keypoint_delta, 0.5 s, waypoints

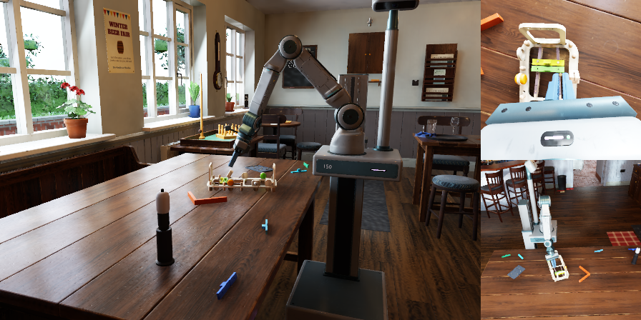R -41 343 1643, -43 90 -4, -7 1 100, 6. Base. Camera 444, 0 19 98, 100 0 0

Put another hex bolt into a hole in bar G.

R496527481493498518499498510 B500500501
